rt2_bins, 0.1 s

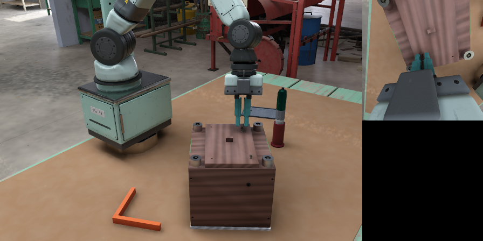R 472 1 227, 14 -22 -97, -85 -53 0, 11. Camera 890 -694 634, -61 66 -45, 75 66 -4

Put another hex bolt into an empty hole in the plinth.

0 128 128 127 128 128 128 225
